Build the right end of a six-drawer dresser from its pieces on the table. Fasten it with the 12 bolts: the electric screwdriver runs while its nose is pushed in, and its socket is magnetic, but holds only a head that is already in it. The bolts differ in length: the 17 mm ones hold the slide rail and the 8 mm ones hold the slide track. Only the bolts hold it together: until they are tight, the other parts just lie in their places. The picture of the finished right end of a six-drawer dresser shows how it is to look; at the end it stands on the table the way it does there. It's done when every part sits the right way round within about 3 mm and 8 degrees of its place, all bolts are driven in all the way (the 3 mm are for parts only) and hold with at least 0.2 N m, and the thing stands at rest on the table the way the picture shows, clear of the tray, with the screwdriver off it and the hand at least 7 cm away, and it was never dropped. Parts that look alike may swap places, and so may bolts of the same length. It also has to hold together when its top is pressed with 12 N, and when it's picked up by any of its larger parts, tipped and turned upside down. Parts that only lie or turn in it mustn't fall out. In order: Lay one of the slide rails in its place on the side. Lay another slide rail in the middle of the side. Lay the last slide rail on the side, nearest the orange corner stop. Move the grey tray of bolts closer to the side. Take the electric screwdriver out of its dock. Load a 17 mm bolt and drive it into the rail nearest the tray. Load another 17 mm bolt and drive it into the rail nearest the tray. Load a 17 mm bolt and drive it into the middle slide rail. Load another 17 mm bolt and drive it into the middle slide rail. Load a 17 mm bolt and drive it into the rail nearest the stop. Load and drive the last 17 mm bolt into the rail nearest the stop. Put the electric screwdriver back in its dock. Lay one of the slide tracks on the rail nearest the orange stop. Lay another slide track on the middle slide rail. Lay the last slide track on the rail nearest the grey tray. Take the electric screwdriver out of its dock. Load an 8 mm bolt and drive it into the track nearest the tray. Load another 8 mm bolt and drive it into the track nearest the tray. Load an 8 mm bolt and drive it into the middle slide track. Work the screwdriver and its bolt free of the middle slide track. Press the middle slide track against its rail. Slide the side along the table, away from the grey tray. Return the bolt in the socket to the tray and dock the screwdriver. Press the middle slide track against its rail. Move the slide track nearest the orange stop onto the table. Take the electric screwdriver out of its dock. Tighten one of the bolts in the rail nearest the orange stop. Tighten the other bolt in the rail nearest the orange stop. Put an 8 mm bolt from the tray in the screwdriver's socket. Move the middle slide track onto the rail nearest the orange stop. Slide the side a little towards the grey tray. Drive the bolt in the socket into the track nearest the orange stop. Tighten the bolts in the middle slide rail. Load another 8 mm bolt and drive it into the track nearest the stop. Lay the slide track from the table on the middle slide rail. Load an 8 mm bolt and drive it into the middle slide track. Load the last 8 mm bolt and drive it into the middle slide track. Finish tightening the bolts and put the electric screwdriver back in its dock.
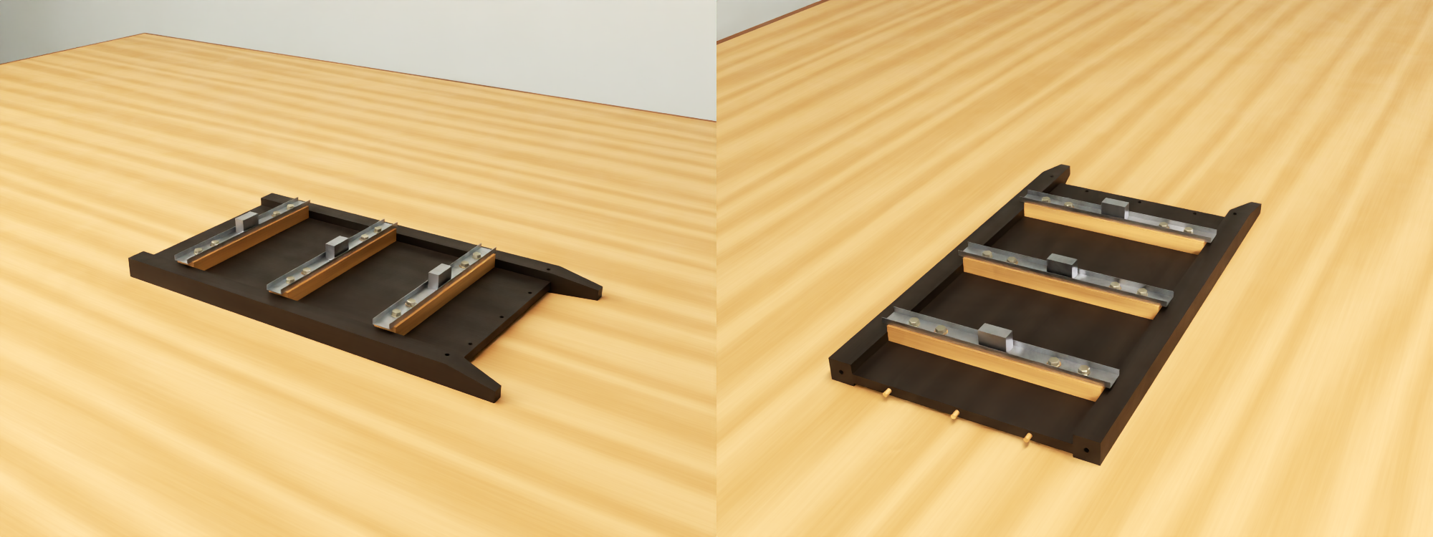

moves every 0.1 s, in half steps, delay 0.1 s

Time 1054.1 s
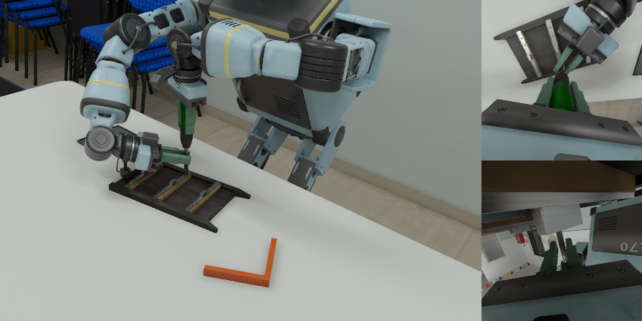C530 R476658523596521518482500598017e430599574 L474638523501600500448500585031e541580487

R499500498500536500500
R499498498500538500500
R499498498500536500500
R499500498500536500500
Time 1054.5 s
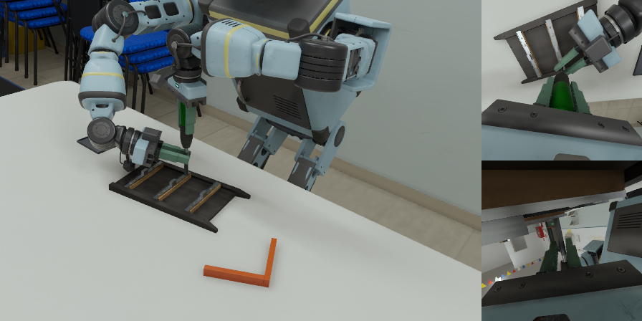C530 R476657523598521493507500600017e421593581 L474638523501600500448500585031e541579487

R499500498500536500500
R499500498500536500500
R499500496500536500500
R498500497500536500500
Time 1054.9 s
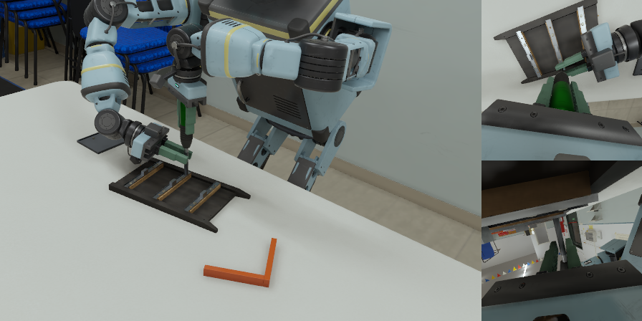C530 R476658523592521467533500594017e413590590 L474638523501600500448500585031e541579487

R499500498500536500500
R499500498500536500500e461538566
R499500498500536500500
R496498498500536500500
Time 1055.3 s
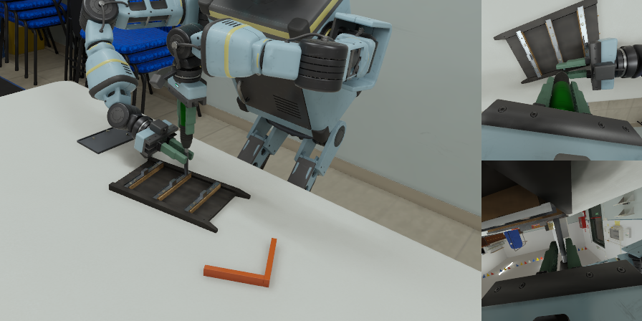C530 R476658522580521444557500582017e405594602 L474638523501600500448500585031e541579487

R499498498500534500500
R500500497499530498500
R500502500500524500500
R506500501500518500500
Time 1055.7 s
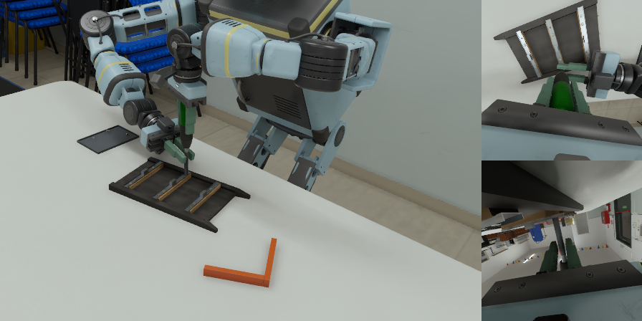C530 R476658522565521427575500566017e400610617 L474638523501600500448500585031e541579487

R501498502500516500500
R496500501498516501500
R497500500497516500500
R494500499499516498500
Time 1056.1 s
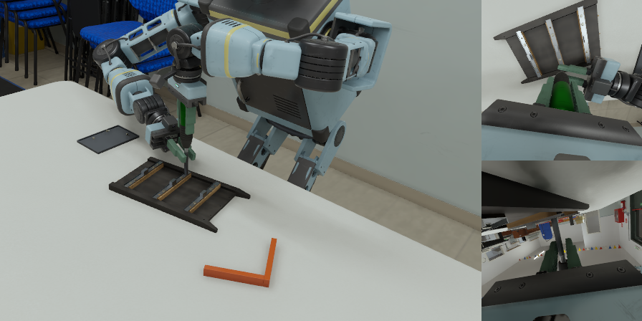C530 R476658522556521420582500557017e407635632 L474638523501600500448500585031e541579487

R494500499500510500500
hold
R499498498
R500500500500500500483
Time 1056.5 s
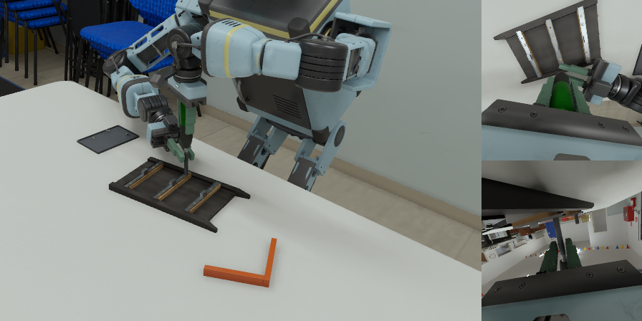C530 R475657522551521417585500552017e413645637 L474638523501600500448500585031e541579487

hold
hold
R500500500
R500500500500500500500
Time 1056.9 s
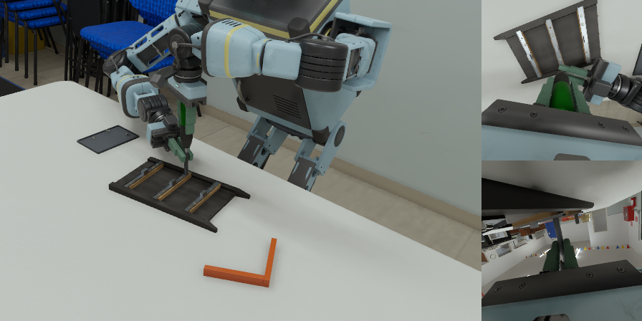C530 R475657522551521417585500552010e413645637 L474638523501600500448500586031e541579487

hold
hold
R506500501498494501500
R507500502498488501500
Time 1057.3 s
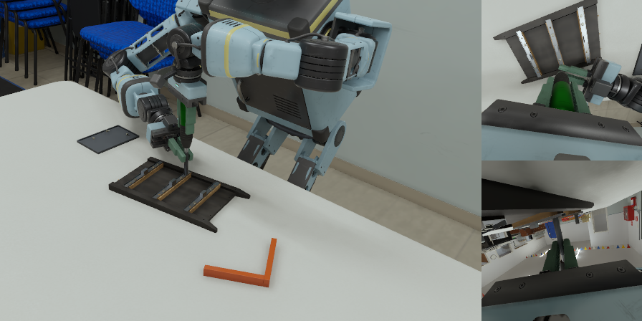C530 R475657522552521417585499553010e413645637 L474638523501600500448500586031e541579487

R504500502498488501500e470454478
R517496499497486500500e469442463
R527494499497484500500
R517496499498486501500
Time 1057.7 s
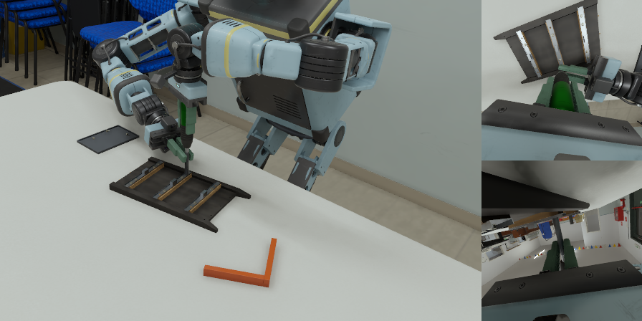C530 R476657522559520421580499560010e406635632 L474638523502600500448501586031e542580487

R497500500500488503500 L492500499
R494502499500482503500
R497502500501474504500
R498502501499468506500
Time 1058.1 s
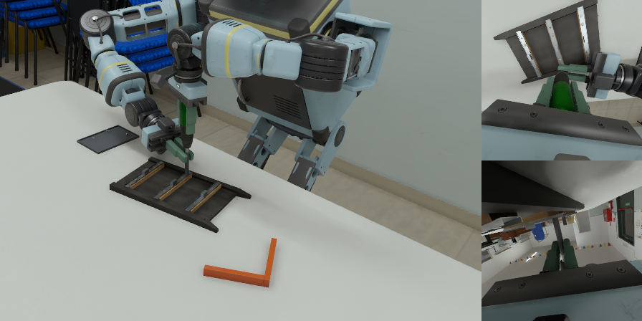C530 R476657522567519428573498568009e400610617 L474638523501600500448500585031e541580487

R498502501499464506500
R500500500498462504500
R500500500498464504500e529470449
R501500502498464504500
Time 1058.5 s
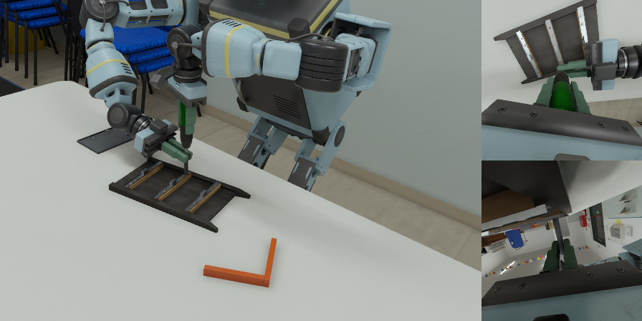C530 R476657523584520449552499585010e406592601 L474638523501600500448500585031e541580487

R503500500500464503500
R504500502498464501500
R504500502497464502500
R504500502498464501500
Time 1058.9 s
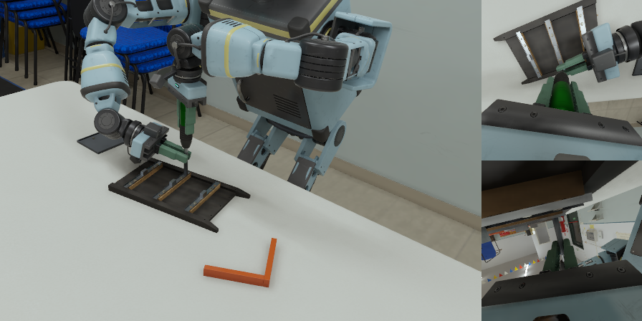C530 R476657523594521473528499596009e412590591 L473638523500600500448500585031e541579487

R504500502498464501500
R503500500497464500500
R503500500497464500500
R503500500497466500500
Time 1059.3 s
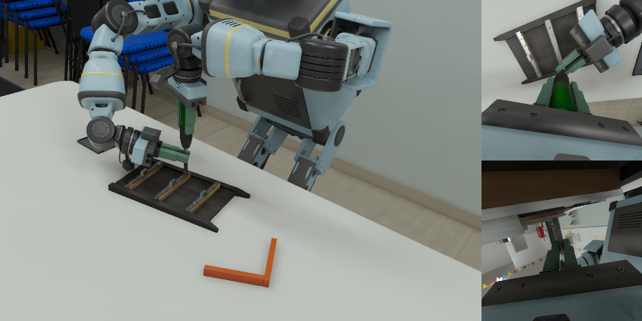C530 R476657523598521500501499600009e421593582 L473638523500600500448500585031e541579487

R503502500497466500500
R503500500497476500500
hold
hold
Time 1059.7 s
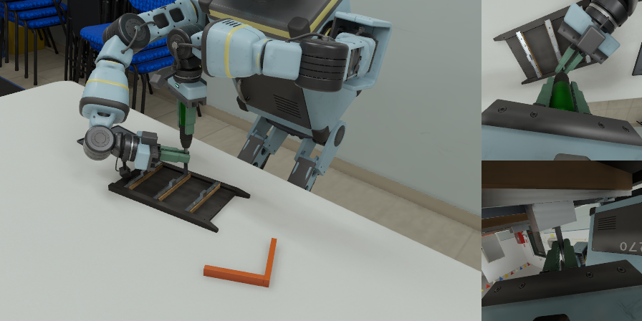C530 R476657524596521520480500598010e429599574 L473638523500600500448500585031e542579487

hold
hold
hold
hold
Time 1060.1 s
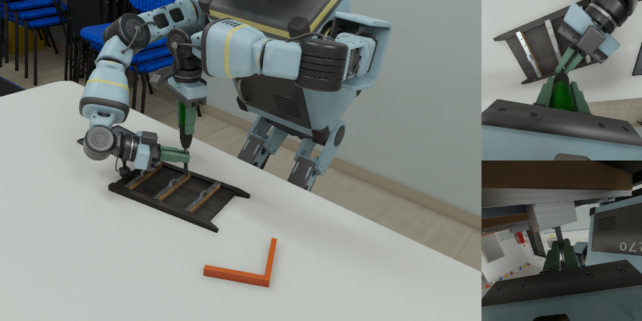C530 R476657524596521519480500598010e429599574 L473638523500600500448500585031e541579487

hold
hold
hold
hold
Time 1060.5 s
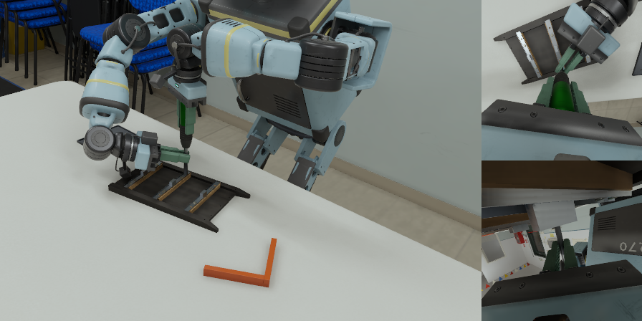C530 R476657524596521519480500598010e429599574 L473638523500600500448500585031e541579487

hold
hold
hold
hold
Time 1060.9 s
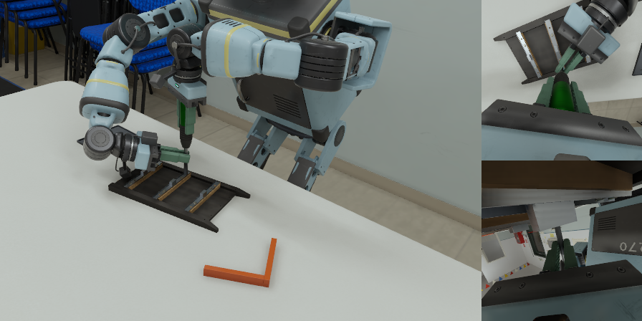C530 R476657524596521519480500598010e429599574 L473638523501600500448500585031e541579487

hold
hold
hold
hold
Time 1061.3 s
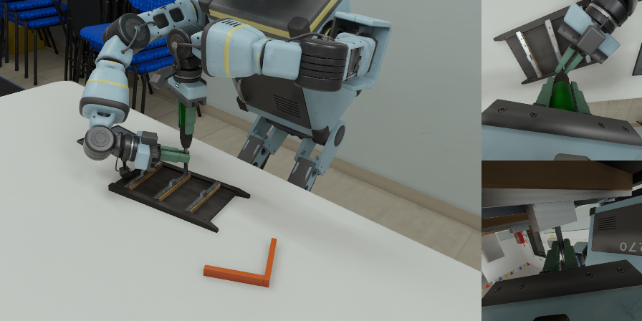C530 R476657524596521519480500598010e429599574 L473638523500600500448500585031e541579487

R503500498500500500514 L500498500
R503500498500500500507
L500496500
hold
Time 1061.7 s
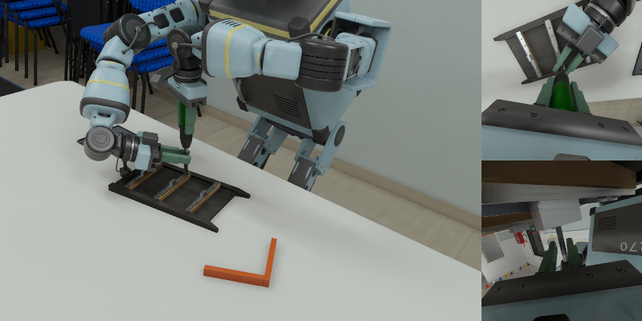C530 R476657523596521520480500598017e430599574 L473638523500600500448500585031e542579487

hold
hold
R500500500500504500500
R500500500500516500500
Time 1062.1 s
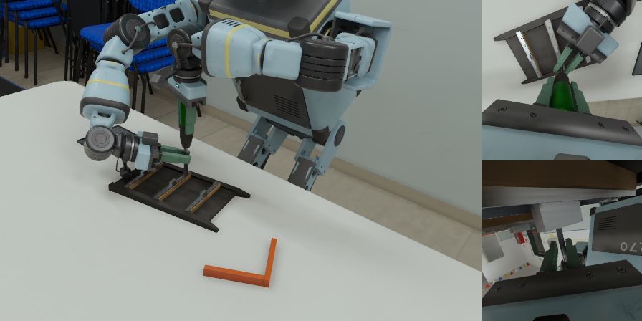C530 R476657524596521519480500598017e430599574 L473638523500600501448500585031e542579487

R500500500498528501500
R499498498498536501500
R500498497500536500500
R500500497500536500500
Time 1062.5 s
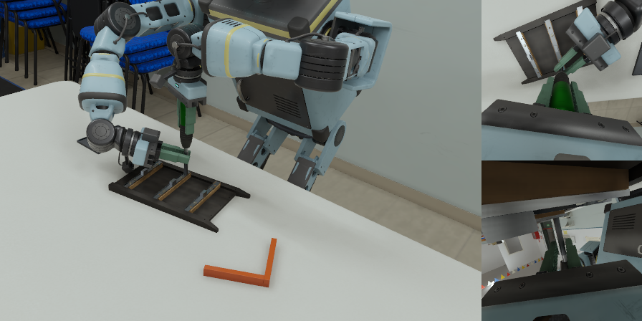C530 R476657523598521498502500600017e423594580 L473638523500600500448500585031e542579487

R500500497500536500500
R499500498500536500500
R499498498500536500500
R498500497500536500500
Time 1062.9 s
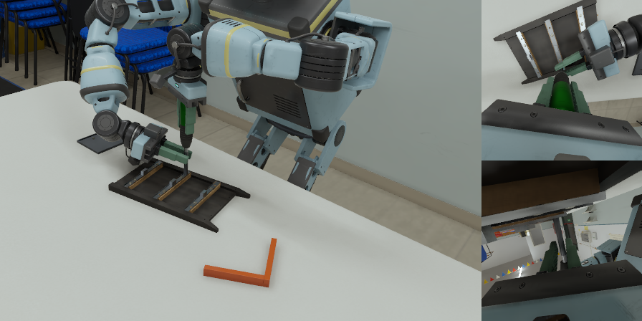C530 R476657523594521473528500596017e414590589 L473638523500600500448500585031e542579487

R498502497500538500500
R499500498500536500500
R499498498500536500500
R499500498499536498500
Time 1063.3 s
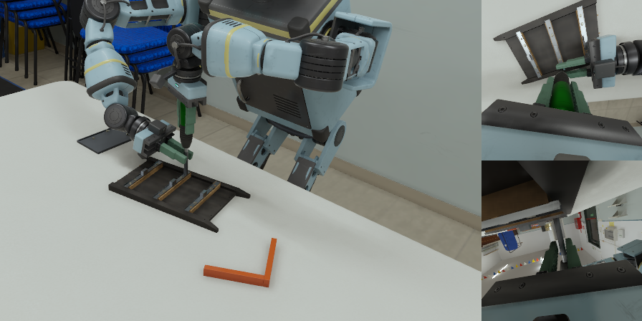C530 R476657522583521448553500585017e407592600 L473638523501600501448500585031e542579487

R499502498499536498500
R500502500500532500500
R502500499500530500500
R507498499500524500500
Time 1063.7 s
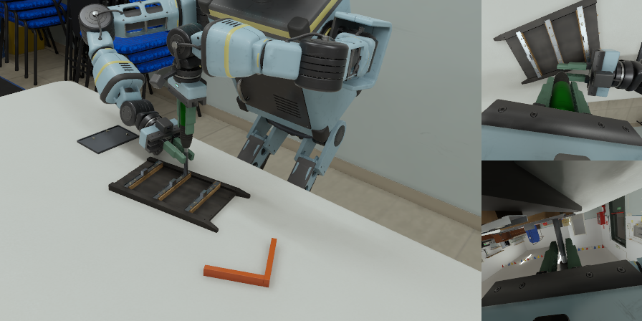C530 R476658522568521429572500569017e401605614 L473638523501600500448500585031e542579487

R513498500500516500500
R506498501497512500500e537624563
R492502503498512501500e543610561
R494502505500512500500
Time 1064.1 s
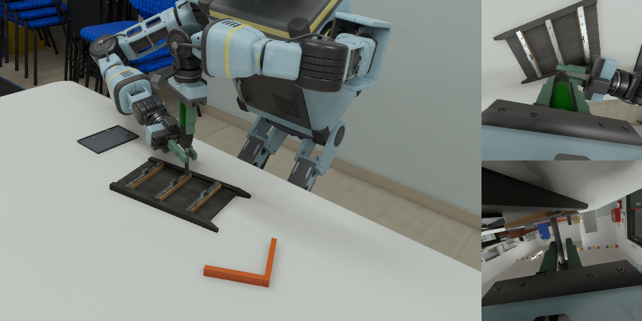C530 R477658522558521422580500560017e405631629 L474638523501600501448500586031e542579487

R498498501500512500500
R497498500500512500500
hold
R499500498
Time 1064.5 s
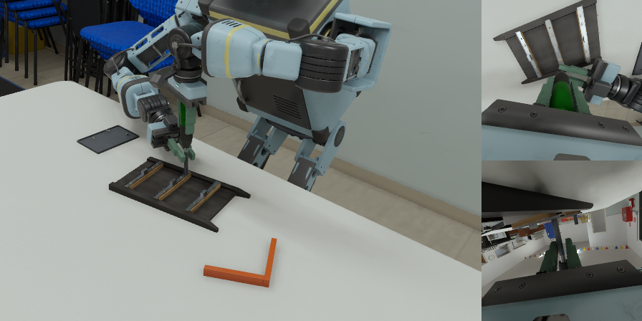C530 R475658522551522417585500553017e413647637 L474638523501600501448500585031e542580487

hold
R502500499499500498483
hold
hold
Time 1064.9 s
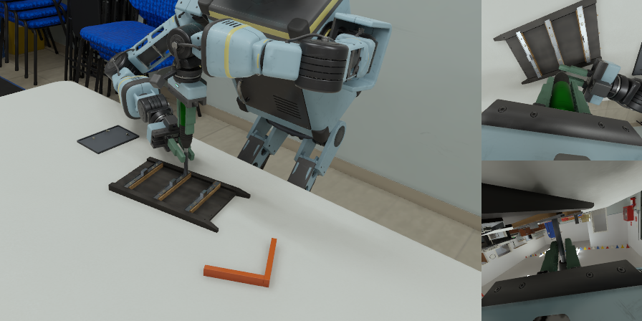C530 R475658522551521417585500552010e414647637 L474638523501600501448500586031e542580487

hold
hold
hold
hold
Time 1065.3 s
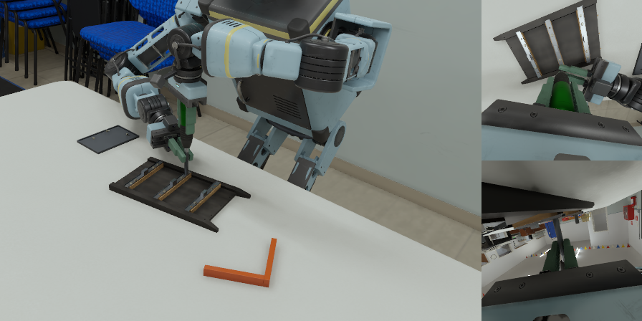C530 R475658522551521417585499552010e414647637 L474638523501600501448500586031e542580487

Re515518506
Re526530510
Re529532511
Re529530508
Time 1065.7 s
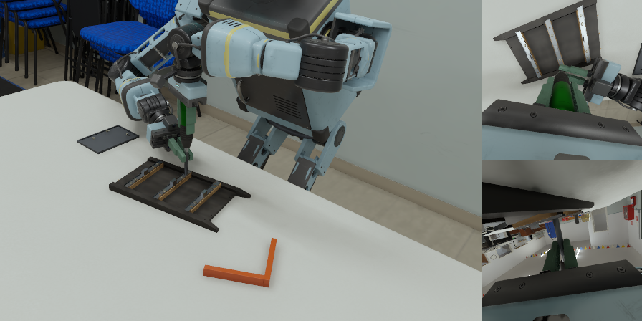C530 R475658522551521417585499552010e416650638 L474638523501600501448500586031e542580487

R506500501498492501500
R504502499498482501500e471468482
R502502499500474503500
R500502500500470503500
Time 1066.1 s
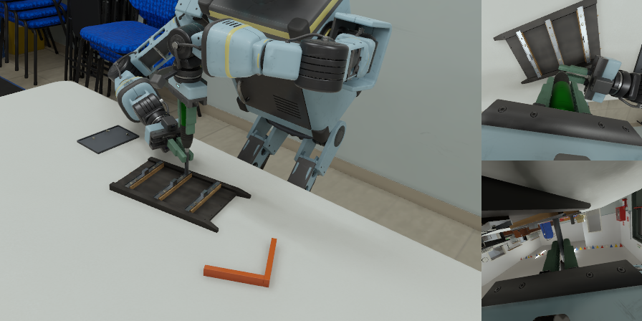C530 R475658522559520422580499560010e416650638 L474638523501600501448500586031e542580487

R501502502500466503500
R504502502500464503500
R504500502498464504500
R504500502497464502500
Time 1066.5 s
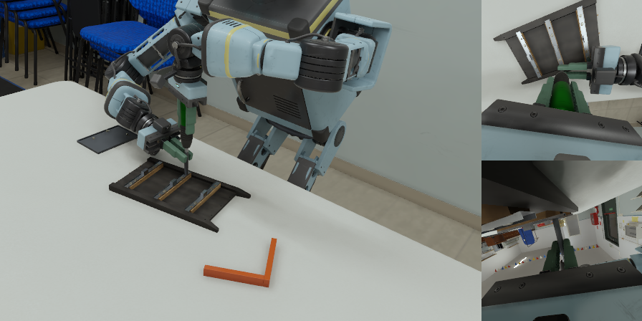C530 R476658522576520439563498578009e415648632 L474638523501600500448500586031e542580487

R504498502497464502500
R504498502498464501500 L497498500
R503498500500462503500
R503498500498462501500
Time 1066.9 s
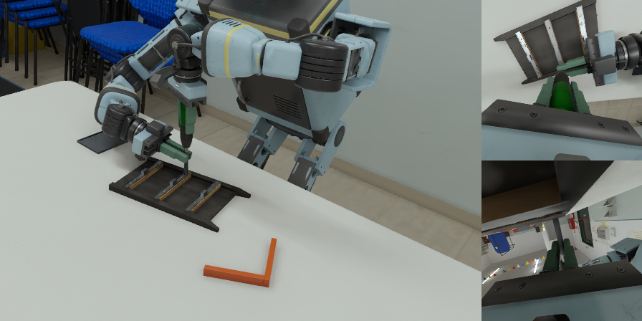C530 R476657523590520461540499592010e417648622 L474638523501600500448500585031e542579487

R504498502497464502500
R502498503498464501500
R504500502498464501500
R504500502498464501500
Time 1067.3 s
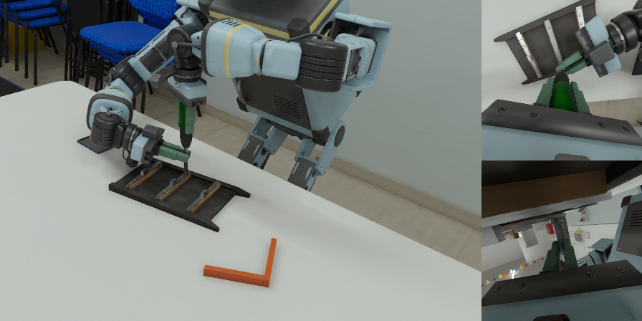C530 R476657523597520487513499599010e420645609 L473638523500600500448500586031e541579487

R504500502498464501500
R502498503498464501500
R502498503497466502500
R502498503497476502500
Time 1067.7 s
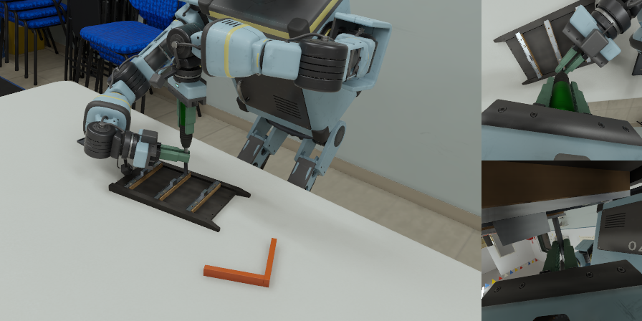C530 R476657524597519513487499599009e426640595 L473638523500600500448500586031e541579487

hold
hold
hold
hold
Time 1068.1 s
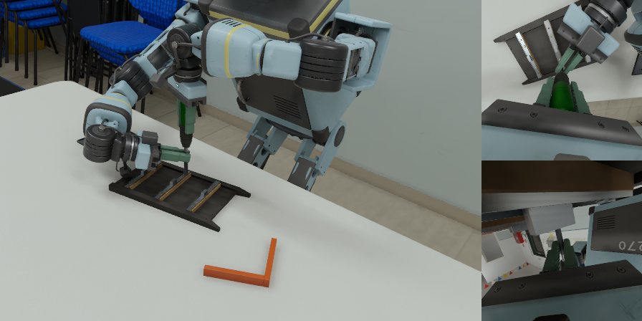C530 R476657524596520520479500598010e429637590 L473638523500600501448500586031e541579487

hold
hold
hold
hold
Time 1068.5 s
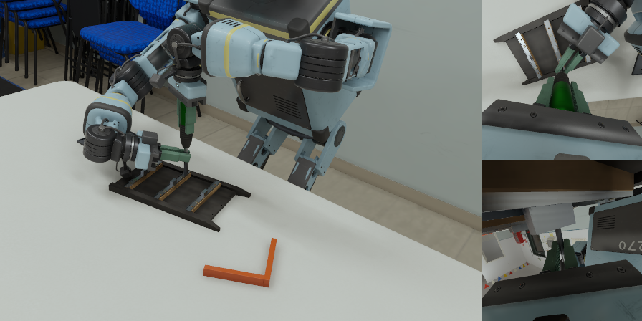C530 R476657524596520520479500598010e429637590 L473638523500600501448500586031e541580487

hold
hold
hold
hold
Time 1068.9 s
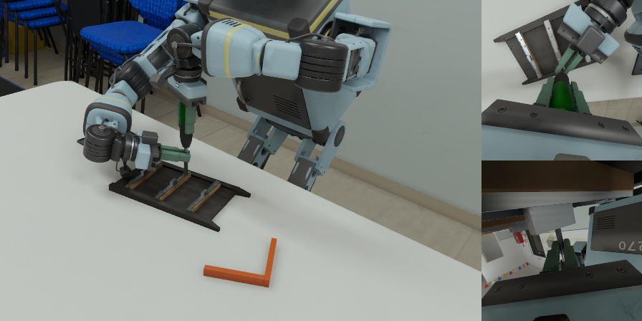C530 R476657524596520520479500598010e429637590 L473638523500600501448500586031e541580487

hold
hold
hold
hold
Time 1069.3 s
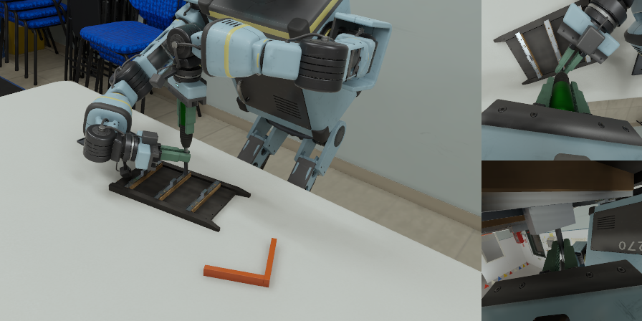C530 R476657524596520520480500598010e429637590 L473638523500600501448500586031e541580487

hold
hold
hold
R503498500500500500514 L499498498
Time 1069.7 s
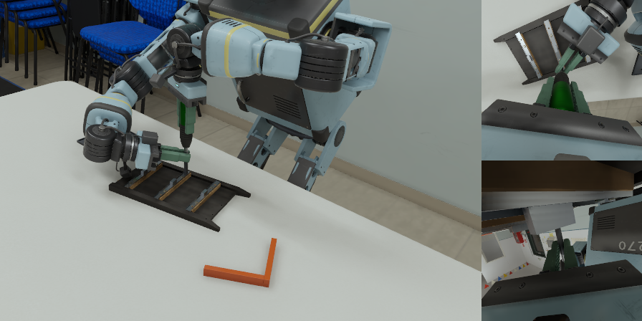C530 R476657524596520520480500598010e429637590 L473638523501600501448500586031e541580487

R503498500500500500507
hold
hold
hold
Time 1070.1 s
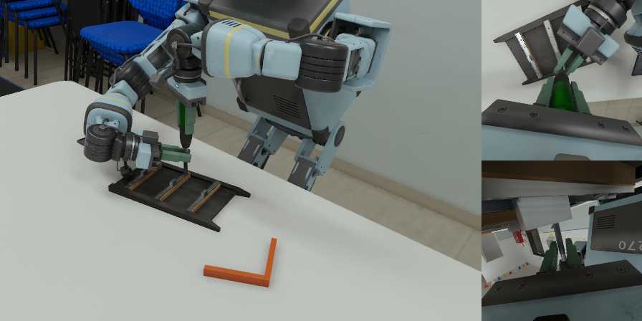C530 R476657524596520520479500598017e429637590 L473638523500600501448500585031e541580487

hold
R500502500500508500500
R500504497500522500500
R499502498500532500500
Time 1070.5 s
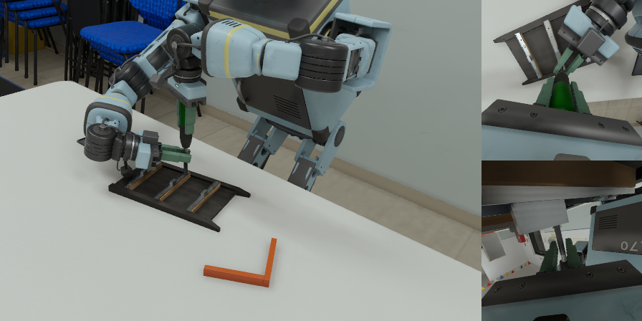C530 R476657524597520516484500599017e428638591 L473638523500600501448500585031e541580487

R500500497500536500500
R500500497500536500500
R499500496500536500500
R498500497500538500500
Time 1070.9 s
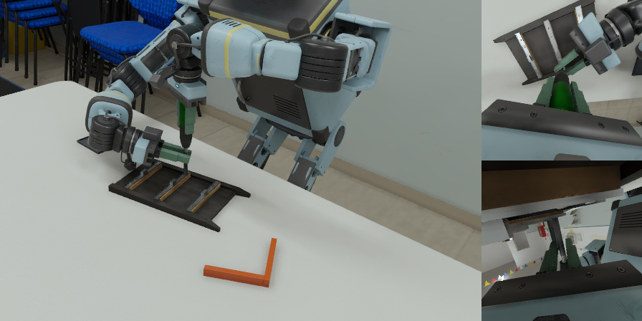C530 R476657523597520491510500600017e422644604 L473638523500600500448500585031e541580487

R499500498500538500500e479514564
R499498498500536500500
R500500497500536500500
R500500497499536498500
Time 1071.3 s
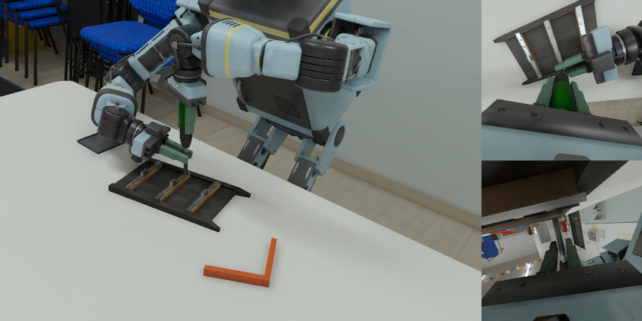C530 R476657523591521464536500593017e418647617 L473638523500600501448500585031e541580487

R499500498500536500500
R497500500500536500500
R497500500500536500500
R496500498500536500500
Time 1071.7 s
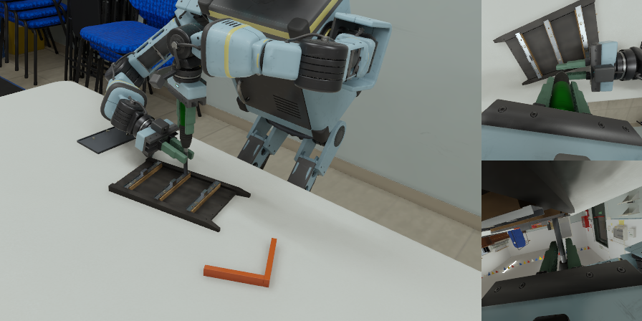C530 R476657522578521441560500580017e416648629 L473638523500600500448500585031e541580487

R496500498500536500500
R497502500500534500500
R500500500500528500500
R503496500499522498500
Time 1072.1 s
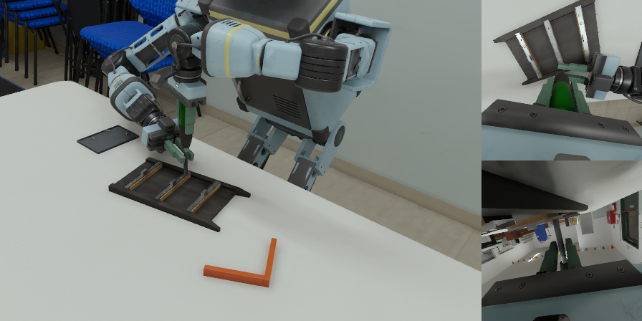C530 R475658522561522423578500562017e412645635 L473638523500600500448500585031e541580487

R503498500499520498500
R497500500500514500500
hold
hold
